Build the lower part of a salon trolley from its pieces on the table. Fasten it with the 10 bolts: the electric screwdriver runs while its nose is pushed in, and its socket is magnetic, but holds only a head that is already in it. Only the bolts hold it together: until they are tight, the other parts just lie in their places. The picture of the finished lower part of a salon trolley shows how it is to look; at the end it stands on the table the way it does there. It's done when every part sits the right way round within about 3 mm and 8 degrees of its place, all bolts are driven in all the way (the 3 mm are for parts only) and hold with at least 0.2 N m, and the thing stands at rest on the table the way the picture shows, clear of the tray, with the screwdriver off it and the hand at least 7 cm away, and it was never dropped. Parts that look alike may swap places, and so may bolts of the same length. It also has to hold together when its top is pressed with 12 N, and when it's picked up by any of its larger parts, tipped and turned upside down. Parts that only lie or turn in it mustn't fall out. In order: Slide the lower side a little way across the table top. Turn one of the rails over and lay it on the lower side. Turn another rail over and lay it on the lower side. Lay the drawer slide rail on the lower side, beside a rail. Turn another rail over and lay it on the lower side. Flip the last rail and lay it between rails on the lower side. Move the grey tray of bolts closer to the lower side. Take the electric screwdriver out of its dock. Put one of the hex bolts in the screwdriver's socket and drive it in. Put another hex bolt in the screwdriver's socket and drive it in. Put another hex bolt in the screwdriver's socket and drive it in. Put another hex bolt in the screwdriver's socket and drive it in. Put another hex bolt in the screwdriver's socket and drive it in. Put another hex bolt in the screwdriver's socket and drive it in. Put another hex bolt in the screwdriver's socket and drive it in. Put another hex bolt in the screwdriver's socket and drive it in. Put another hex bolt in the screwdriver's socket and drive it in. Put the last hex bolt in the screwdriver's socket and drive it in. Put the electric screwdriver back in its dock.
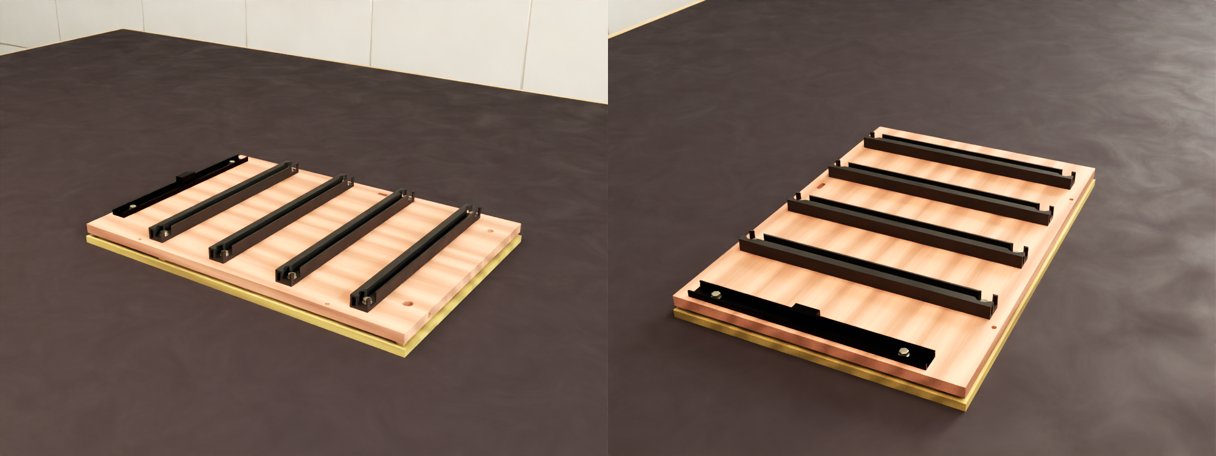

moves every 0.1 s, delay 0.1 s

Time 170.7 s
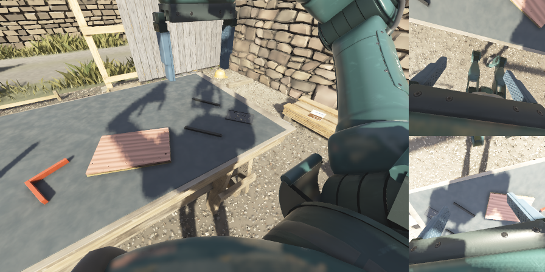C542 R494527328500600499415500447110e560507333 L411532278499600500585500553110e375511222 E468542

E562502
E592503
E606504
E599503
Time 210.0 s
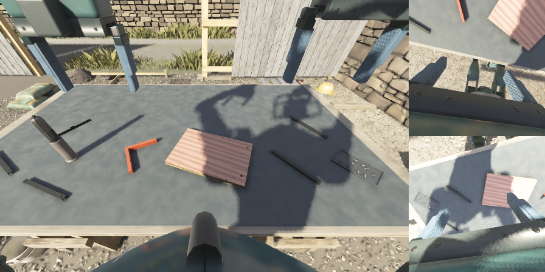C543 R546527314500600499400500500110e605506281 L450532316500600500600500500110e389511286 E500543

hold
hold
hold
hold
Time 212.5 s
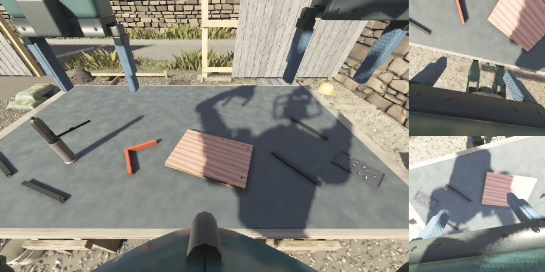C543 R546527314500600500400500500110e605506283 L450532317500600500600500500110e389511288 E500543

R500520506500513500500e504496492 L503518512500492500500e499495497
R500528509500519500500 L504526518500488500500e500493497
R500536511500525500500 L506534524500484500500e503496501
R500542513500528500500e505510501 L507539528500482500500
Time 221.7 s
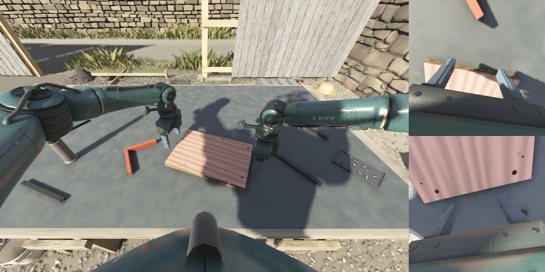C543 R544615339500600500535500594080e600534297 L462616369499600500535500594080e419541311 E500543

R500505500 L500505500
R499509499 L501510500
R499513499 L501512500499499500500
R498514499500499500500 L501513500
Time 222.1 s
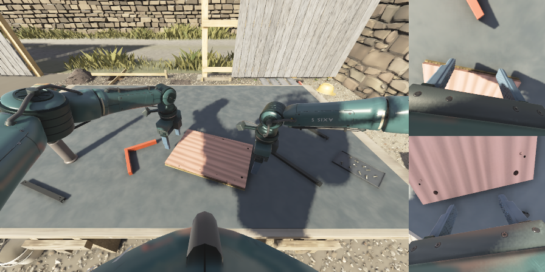C543 R544617339500600500535500593080e600535298 L462618369499600500535500594080e419542311 E500543

R497512500 L501512499
R495508501 L503509499
R495505502 L504506498
R495502501 L505503498
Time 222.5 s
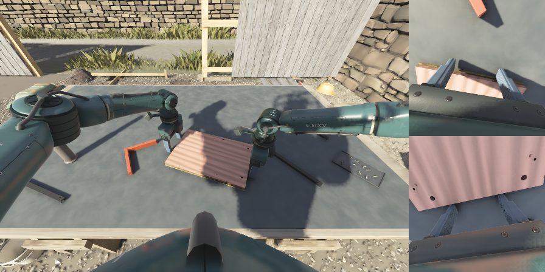C543 R543622339500600500535500594080e598537299 L463622369499600499534501594080e421545311 E500543

R495500499 L505501495
R495500494500500501500 L505499490
R494500486 L506500483500500499500
R494499478 L507500475
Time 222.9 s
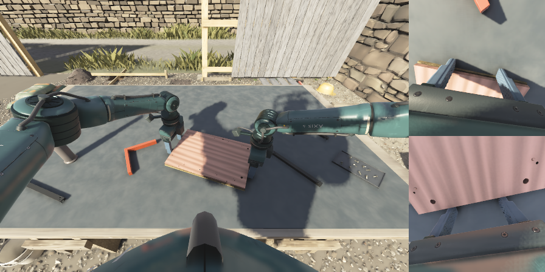C543 R542623338501600500534500594080e598537299 L464623366498600500535501594080e419545311 E500543

R494499472 L507500469
R494499469e509495493 L507499465
R495498469 L507499465
R495498472 L507499468
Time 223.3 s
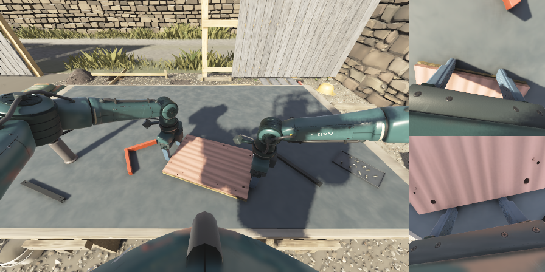C543 R542623328502600500535499594080e601537297 L464623357497600501535500594080e412543309 E500543

R495498476 L507499472
R495498484 L507499480
R495498492 L507499487
R495498497
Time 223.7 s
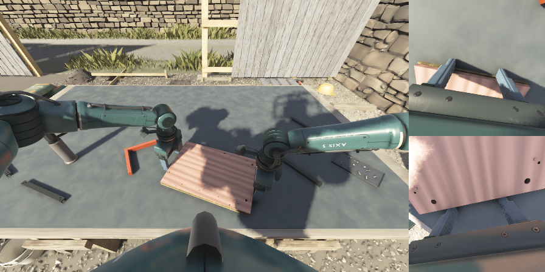C543 R542624317502600500535500594080e604536294 L464623347498600501535500594080e407542307 E500543

hold
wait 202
L506499498
R497498501 L505499498
R500497500 L502498499
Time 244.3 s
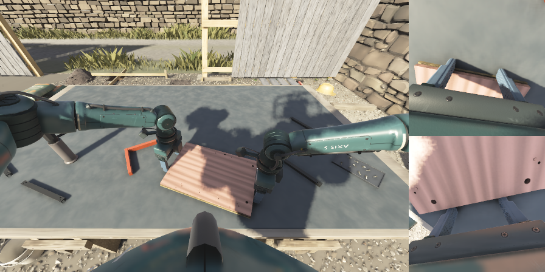C543 R542624317502600500535500594080e605536294 L464623346498600501535500594080e407542307 E500543

R503494499 L499497500
R505486498 L496491501
R506479497 L494484502
R507471499 L496477500
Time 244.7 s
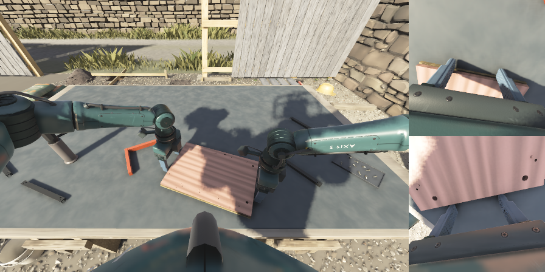C543 R543620316500600500535500594080e608534290 L463621346499600500535500594080e405540306 E500543

R511466501 L497473497500500500460e493484496
R519465502 L497475489500500500460
R529467503 L497481480500500500460
R537470504 L495490469499499500465
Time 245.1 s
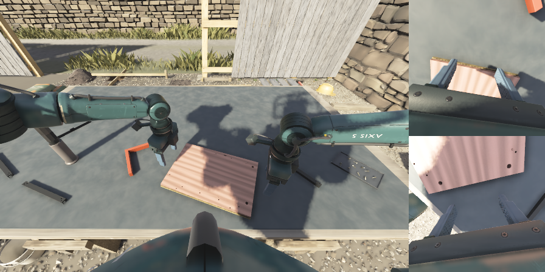C543 R548609316500600500535500594080e612531285 L462613344500600500535500594069e402537304 E500543

R541470506 L494494461
R541472505 L492498455e479494485
R537475504 L492500454500499500500
R528481503 L494500456
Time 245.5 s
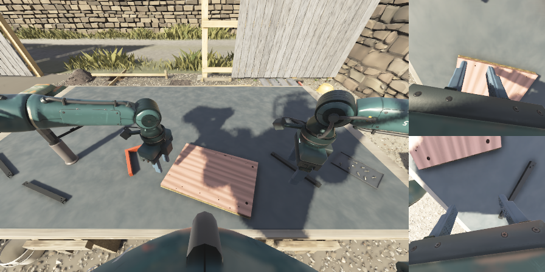C543 R564596318499600500535500594080e622529271 L460610329500600500534500594034e394534299 E500543

R517488502 L495499461
R508495502 L496500471
R503498501 L497501482
L498501491
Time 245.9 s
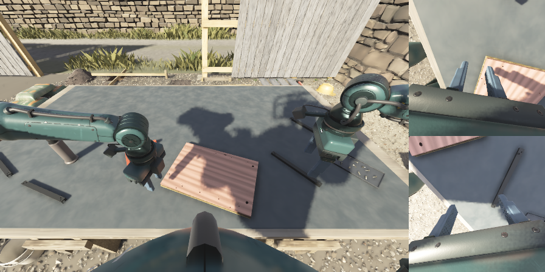C543 R573590319499600500535500594080e624529265 L457609312500600500533500594034e387533293 E500543

R500500500 L499500496
hold
hold
hold
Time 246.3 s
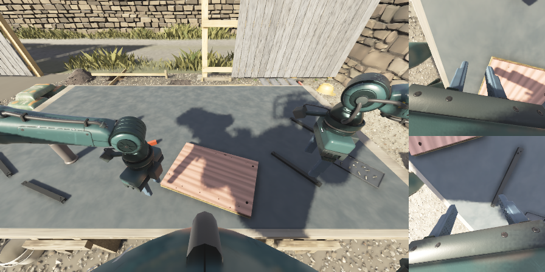C543 R573590319500600500535500594080e624529265 L457609311500600500533500594034e387533293 E500543

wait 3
B500502500
B500506500
B500510500
B500514500
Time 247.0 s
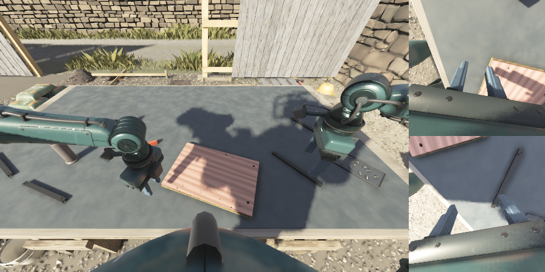C543 R573590319500600500535500594080e624529265 L457609311500600500533500594034e386533293 E500543

B500518500
B500521500
B500524500
B500527500
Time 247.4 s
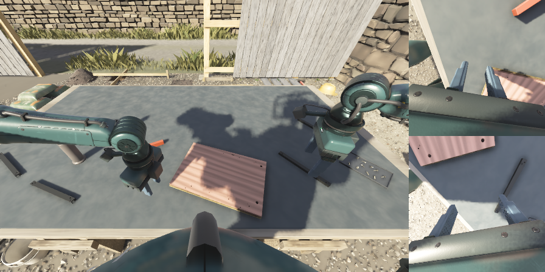C543 R573590319500600500535500594080e626529265 L457609311500600500533500594034e388533293 E500543

B500530500
B500533500
B500535500
B500537500
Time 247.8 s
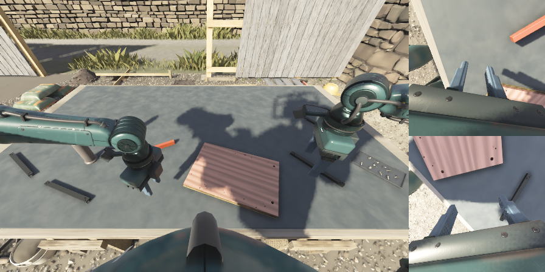C543 R573590319500600500535500594080e624529265 L457609311500600500533500594034e387533293 E500543

B500538500
B500539501
B500540501
B500540500
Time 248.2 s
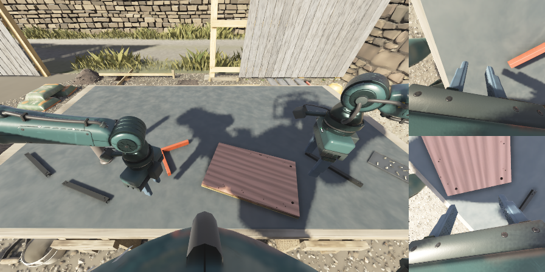C543 R573590319500600500535500594080e626529265 L457609311500600500533500594034e389533293 E500543

B500540500
B500540500
B500540500
B500539500
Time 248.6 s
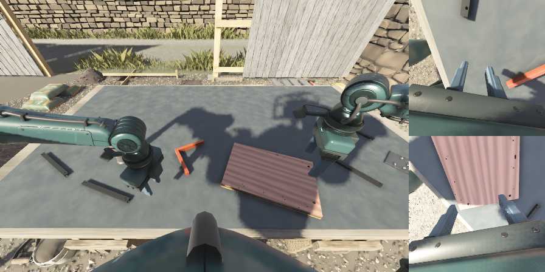C543 R573590319500600500535500594080e626529265 L457609311500600500533500594034e389533293 E500543

B500537500
B500535500
B500533500
B500530500
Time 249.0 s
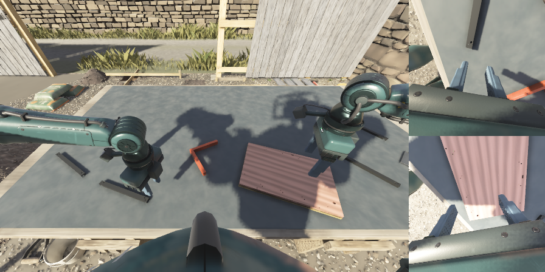C543 R573590319500600500535500594080e626529265 L457609311500600500533500594034e388533293 E500543

B500527500
B500525500
B500522500
B500518500
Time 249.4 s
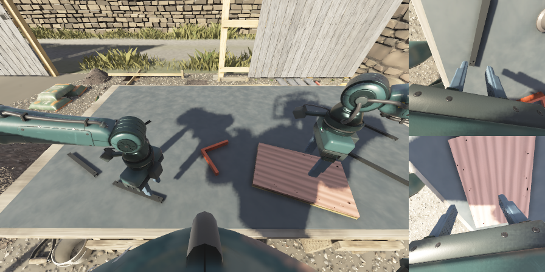C543 R573590319500600500535500594080e626529265 L457609311500600500533500594034e388533293 E500543

B500514500
B500511500
B500507500
hold
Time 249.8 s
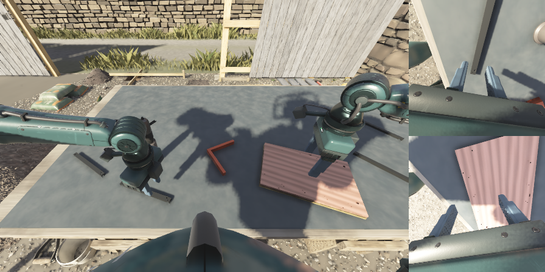C543 R573589319500600500535500594080e625529265 L457609311500600500533500594034e387533293 E500543

hold
hold
hold
hold
hold
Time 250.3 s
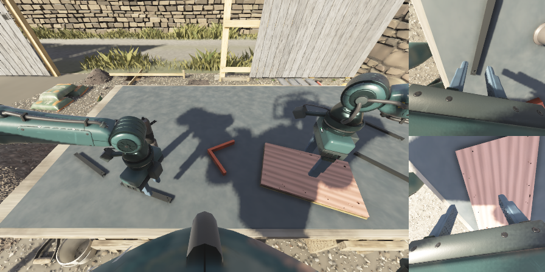C543 R573590319500600500535500594080e624529265 L457609311500600500533500594034e387533293 E500543

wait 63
L500501500
L500505500
L500511500
L499518500
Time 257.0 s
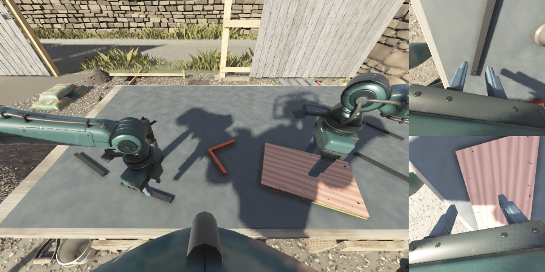C543 R573590319500600500535500594080e624529265 L457611311500600500533500594034e387535293 E500543

L499523501
L499526501
L500523501
L500517500
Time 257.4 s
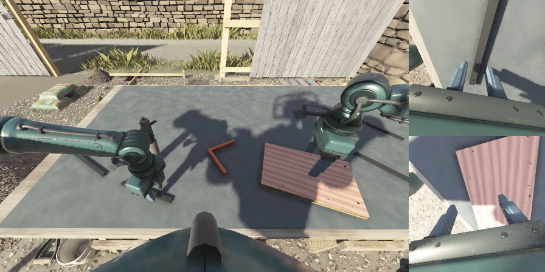C543 R573590319500600500535500594080e624529265 L456620311500600500533500594034e388539294 E500543

L501511500
L500506500
hold
hold
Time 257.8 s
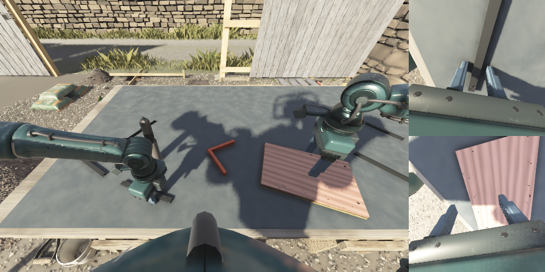C543 R573590319500600500535500594080e624529265 L457624311500600500533500594034e388542295 E500543

L500500500500500500466
hold
hold
hold
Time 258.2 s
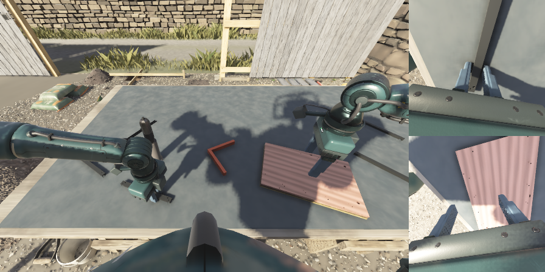C543 R573590319500600500535500594080e624529265 L456624311500600500533500594018e388542295 E500543

hold
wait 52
R500500500500500500460
R497500502501499503460 L500496500
R494501504502498507460 L500491500
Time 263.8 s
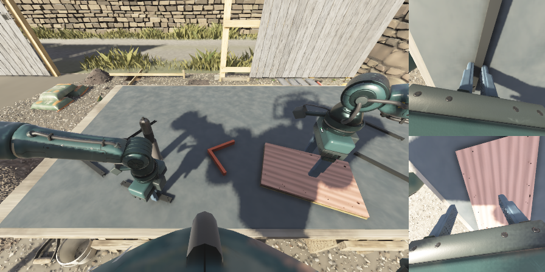C543 R572590319499600500534500594074e625529265 L456624311500600500533500594013e388541295 E500543

R489502507504496513465 L502483501500500499500e498489499
R483503510506494518500 L505476502500500497500
R478503514508493523500 L513471506500500493500
R475503515508492527500 L522470509500499487500
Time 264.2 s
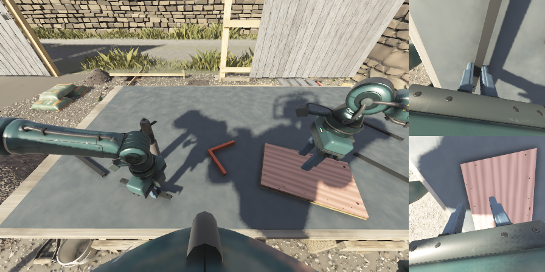C543 R567591323479598506528500596038e626533261 L458617312503600500533499594013e387538294 E500543

R474501516509491529500 L533470515501499481500
R474500516509491529500 L540471519501499476500
R475499515509491529500 L545473520501499473500e499505499
R475499515509491529500 L545473522501498472500
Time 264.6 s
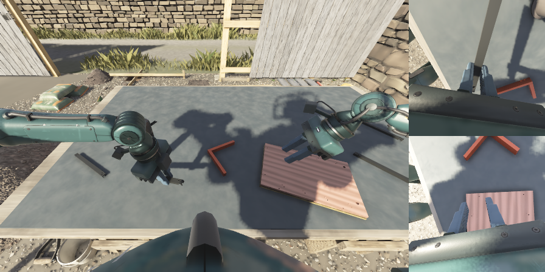C543 R557592329445583512518498598034e627536259 L470606317526597501531491595013e386538293 E500543

R476499515510492529500 L546472522502498472500
R477498515510492529500 L546471522502498472500
R478498514509491529500 L545470521502499472500
R477497513509491529500 L544469521501499472500
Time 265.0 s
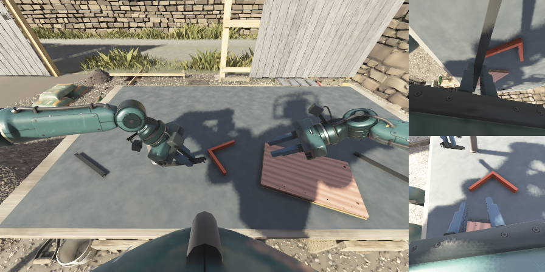C543 R548591335416552512508490599034e626543263 L489594326561579504522478595013e387542294 E500543

R477496513509491529500 L543469521501499472500
R478496513509492529500e480531528 L543469520501498473500
R480496512509492529500 L539471519502498475500
R480496511509492528500 L533475516502498478500
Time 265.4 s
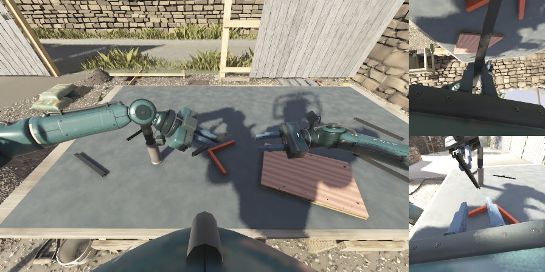C543 R539589340401512504501479598034e619554274 L507581334587550506511470595013e392552297 E500543

R480496508508493523500 L523482511501499484500e515521504
R478496506506495518500 L514489507500499490500
R479495503503497511500 L506494503500499495500
R480495501501498505500 L502499501500500498500
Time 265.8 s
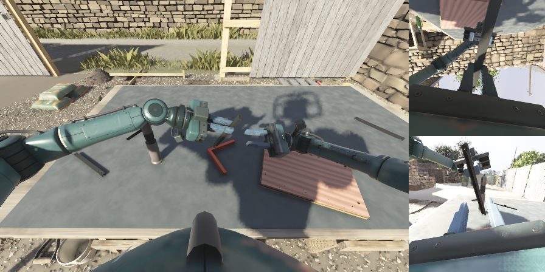C543 R530588344403479494501469595034e607567284 L517572339596528508502468595013e399561299 E500543

R485496500
R490497500
R496498500500500500500
hold
